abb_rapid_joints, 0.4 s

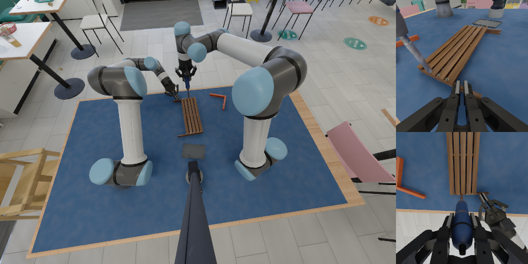R joints 25 23 81 104 90 22, 590 -25 220, 0 0 -100, -5 100 0, 30. L joints 8 52 66 67 56 19, 601 69 42, -72 -46 -52, -50 86 -8, 5. Camera -100 -8 842, 43 -6 -90, -13 -99 0
T_ROB_R: MoveAbsJ [25.0,23.1,80.8,103.9,90.0,22.2], vmax, fine, tool0;
T_ROB_R: g_MoveTo 30.0;
T_ROB_L: MoveAbsJ [8.3,51.6,66.2,66.6,55.9,18.8], vmax, fine, tool0;
T_ROB_L: g_MoveTo 5.5;

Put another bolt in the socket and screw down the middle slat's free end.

T_ROB_R: MoveAbsJ [25.0,23.3,81.3,104.6,90.1,22.3], vmax, fine, tool0;
T_ROB_R: g_MoveTo 0.1;
T_ROB_L: MoveAbsJ [8.4,51.7,66.9,68.0,56.0,18.9], vmax, fine, tool0;
T_ROB_L: g_MoveTo 7.7;
